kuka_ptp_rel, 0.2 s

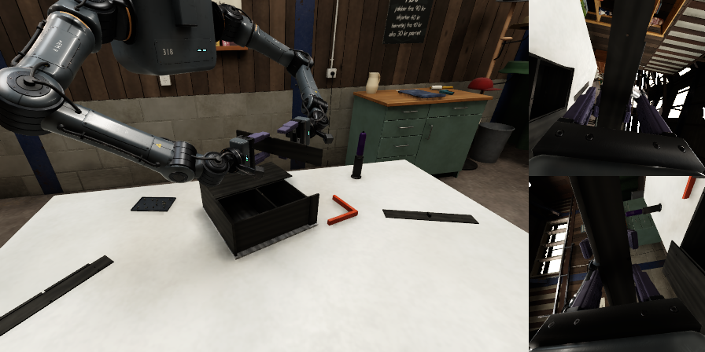R joints 53 47 -99 98 8 39 -39, 410 -8 303, 0 100 0, 0 0 -100, 53. L joints 51 47 -88 93 -6 41 -42, 457 27 307, 0 -100 -7, 0 -7 100, 72. Torso joints 566. Base. Camera 866 -586 581, -55 69 -46, 79 61 -2

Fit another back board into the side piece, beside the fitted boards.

R: GRIP(42.4)
L: PTP_REL {A1 0.01, A2 -1.46, A3 -0.12, A4 -0.45, A5 0.01, A6 -1.07, A7 -0.54}
